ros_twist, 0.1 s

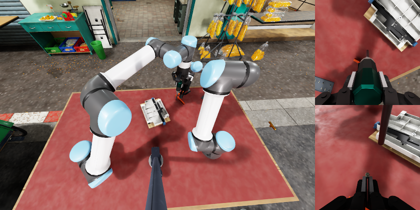R 497 -260 108, -67 38 -64, 52 86 -3, 2. L 446 -198 316, -3 0 -100, 50 87 -1, 33. Camera -89 -5 852, 56 -4 -83, -6 -100 0

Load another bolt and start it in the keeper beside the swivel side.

right_twist: {linear: {x: -0.090, y: 0.110, z: 0.002}, angular: {x: 0.16, y: 0.17, z: -0.01}}
right_gripper: {position: 0.000}
left_twist: {linear: {x: 0.000, y: 0.001, z: 0.000}, angular: {x: 0.00, y: 0.00, z: 0.00}}
left_gripper: {position: 0.000}
